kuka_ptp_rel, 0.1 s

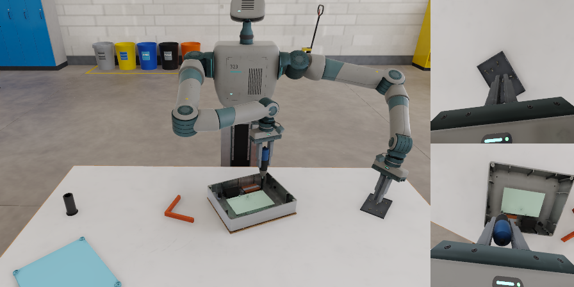R joints 76 6 -93 119 -105 94 90, 384 74 171, 0 0 -100, 40 -92 0, 37. L joints 42 82 -72 96 90 -53 -51, 457 567 39, 10 -19 -98, -87 -50 1, 10. Torso joints 772. Base. Camera 1604 -110 896, -89 -2 -46, -2 100 -1

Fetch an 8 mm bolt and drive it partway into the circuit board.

R: PTP_REL {A1 -0.05, A2 0.00, A3 -0.04, A4 -0.07, A5 -0.07, A6 -0.03, A7 -0.05}
R: GRIP(0.0)
L: GRIP(9.8)
